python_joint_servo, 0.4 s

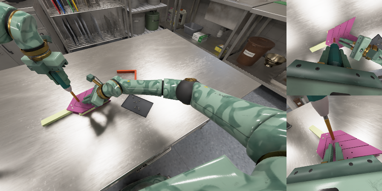R joints 73 8 -83 72 -113 29 -23, 585 151 44, 30 80 -52, 94 -34 0, 9. L joints 117 30 -107 79 -106 99 -5, 597 190 178, 0 0 -100, -34 -94 0, 30. Torso joints 232. Base. Head -18 52. Camera 183 -24 499, 59 -19 -79, -32 -95 0
right.servo_j([1.277, 0.148, -1.445, 1.257, -1.972, 0.512, -0.400])
right.gripper.move(0.009)
left.servo_j([2.050, 0.527, -1.874, 1.370, -1.854, 1.734, -0.084])
left.gripper.move(0.030)
torso.move(0.232)
base.move(0.000, 0.000, 0.000)
head.move(-0.321, 0.906)

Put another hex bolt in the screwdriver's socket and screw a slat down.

right.servo_j([1.278, 0.143, -1.449, 1.247, -1.966, 0.518, -0.408])
right.gripper.move(0.010)
left.servo_j([2.040, 0.525, -1.874, 1.363, -1.851, 1.728, -0.088])
left.gripper.move(0.000)
head.move(-0.319, 0.906)
